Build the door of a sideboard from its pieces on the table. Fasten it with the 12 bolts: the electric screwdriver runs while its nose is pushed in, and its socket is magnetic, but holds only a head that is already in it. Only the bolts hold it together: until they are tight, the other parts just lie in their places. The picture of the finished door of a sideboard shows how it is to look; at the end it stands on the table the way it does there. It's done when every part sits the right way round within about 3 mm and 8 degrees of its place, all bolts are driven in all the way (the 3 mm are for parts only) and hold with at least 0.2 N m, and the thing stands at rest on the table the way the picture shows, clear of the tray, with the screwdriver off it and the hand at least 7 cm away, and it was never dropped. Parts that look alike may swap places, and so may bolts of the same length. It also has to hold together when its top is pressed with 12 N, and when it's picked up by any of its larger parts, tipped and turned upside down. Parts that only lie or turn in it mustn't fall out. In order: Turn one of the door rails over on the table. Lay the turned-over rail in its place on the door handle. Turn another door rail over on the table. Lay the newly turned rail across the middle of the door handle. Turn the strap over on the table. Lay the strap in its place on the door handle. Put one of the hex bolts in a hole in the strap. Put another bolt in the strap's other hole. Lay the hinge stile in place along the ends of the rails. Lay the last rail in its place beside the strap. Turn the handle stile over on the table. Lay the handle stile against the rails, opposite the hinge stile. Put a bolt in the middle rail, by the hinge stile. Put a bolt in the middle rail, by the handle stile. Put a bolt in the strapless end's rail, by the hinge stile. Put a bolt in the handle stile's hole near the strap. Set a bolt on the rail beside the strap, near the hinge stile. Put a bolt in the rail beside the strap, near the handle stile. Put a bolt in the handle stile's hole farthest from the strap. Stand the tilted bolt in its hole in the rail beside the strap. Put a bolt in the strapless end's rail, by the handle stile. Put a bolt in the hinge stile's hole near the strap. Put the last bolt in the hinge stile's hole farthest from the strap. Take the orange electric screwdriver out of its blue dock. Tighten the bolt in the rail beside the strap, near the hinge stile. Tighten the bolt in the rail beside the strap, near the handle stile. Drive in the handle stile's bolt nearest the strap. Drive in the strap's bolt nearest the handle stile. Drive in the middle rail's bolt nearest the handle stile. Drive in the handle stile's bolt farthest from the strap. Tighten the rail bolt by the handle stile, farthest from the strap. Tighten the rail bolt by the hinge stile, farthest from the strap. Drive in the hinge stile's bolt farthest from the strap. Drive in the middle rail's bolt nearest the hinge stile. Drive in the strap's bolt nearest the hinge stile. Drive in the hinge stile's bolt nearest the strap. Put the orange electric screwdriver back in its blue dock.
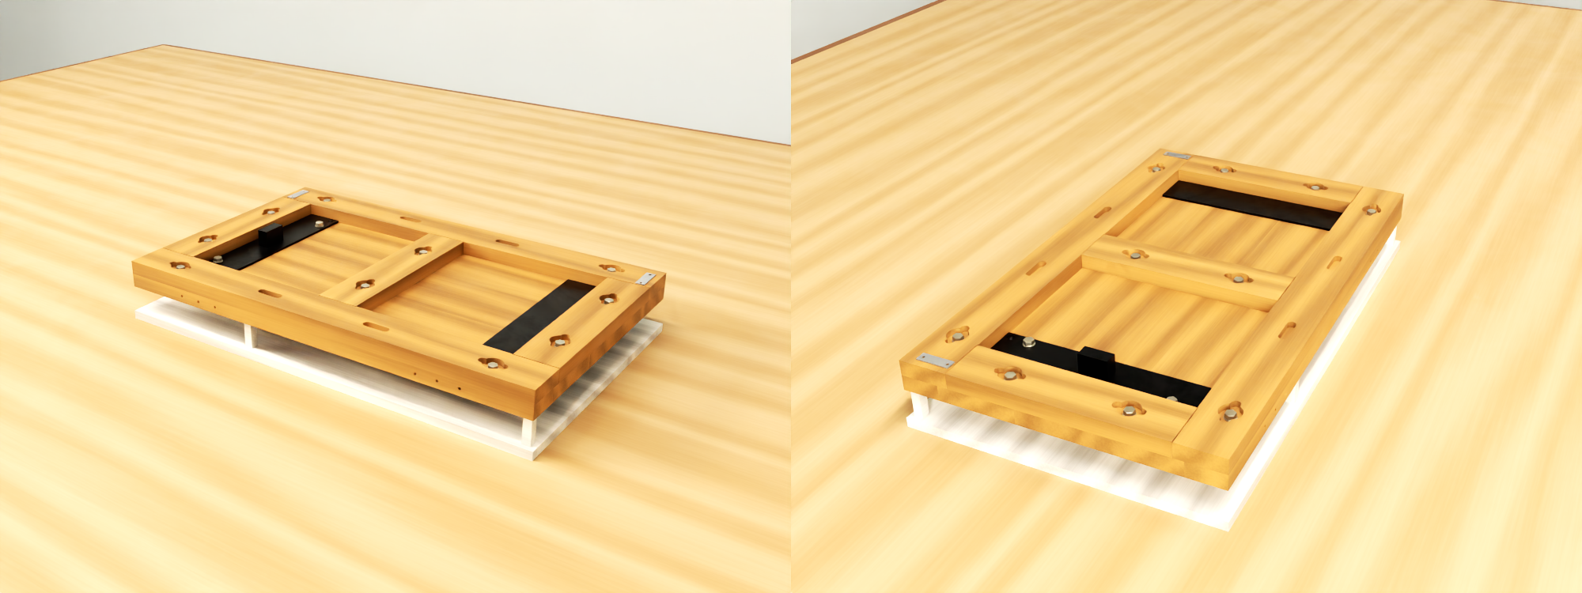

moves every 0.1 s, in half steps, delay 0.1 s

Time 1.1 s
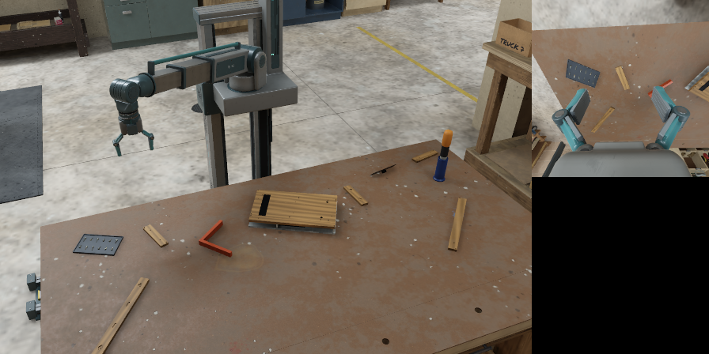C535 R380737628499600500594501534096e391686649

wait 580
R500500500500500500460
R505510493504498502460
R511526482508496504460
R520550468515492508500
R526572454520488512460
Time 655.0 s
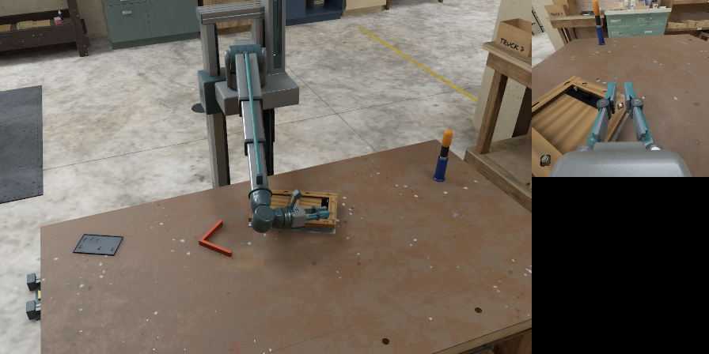C535 R540787604593516534534500406013e486772608

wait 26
R500500500500500500503
R483502499495500504503
R458504497490500506503
R422506495479502510495
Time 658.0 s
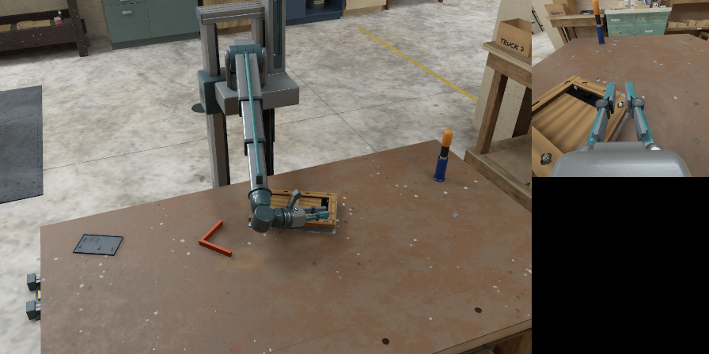C535 R538788603592518534535498406016e484771608

R394510498473502512500
R374510500468502514500
R365508499466500519505
R363504496464500520500
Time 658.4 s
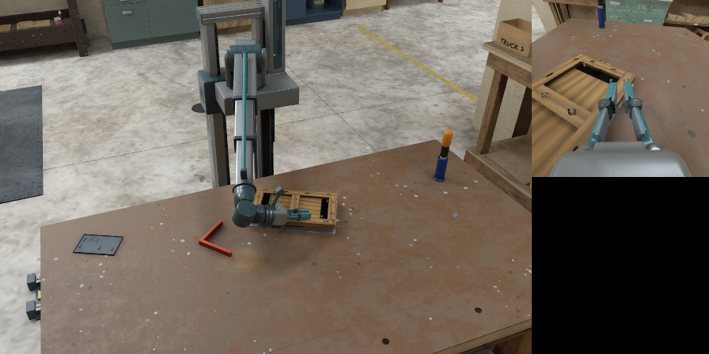C535 R522789603591528529534486407010e472768610

R364506495464500520500
R366506496466498519500
R366506496467496520500
R366502496468496522500
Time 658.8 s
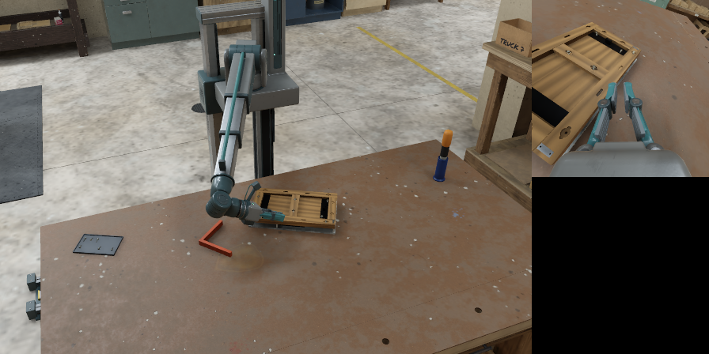C535 R499790602587543522536471411010e454761613

R367498495468496522500
R369500494470494523500
R370504492470492523500
R370508492471492525500
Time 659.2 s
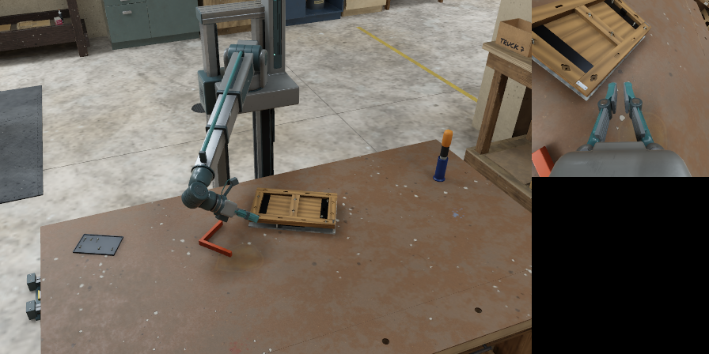C535 R476790601581557515543461419010e437754616

R367512495471490525500
R366510496474490525500
R362508499475488526500
R365504499476488528500
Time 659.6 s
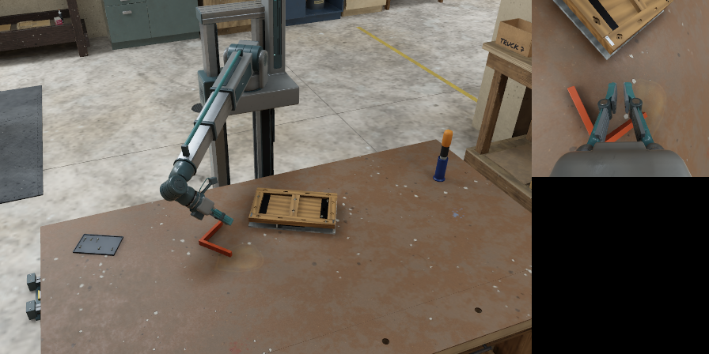C535 R450792600570571508555454430010e418748619

R364504500476488528500
R365504499478486527500
R367506498481486527500
R370506495482484528500
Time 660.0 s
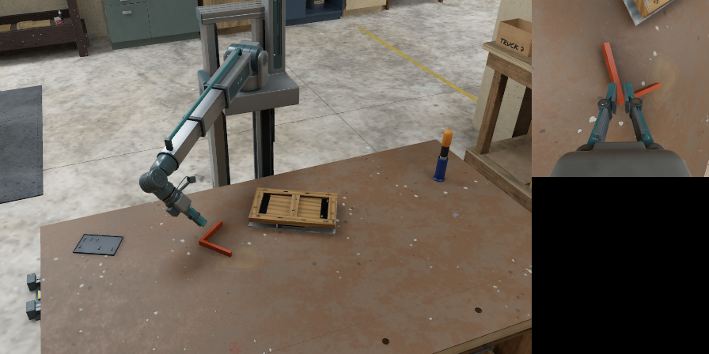C535 R430792600559581503565455439010e407744621

R368506496485484529500
R370506498485482529500
R368506499488482529500
R367506498488482529500
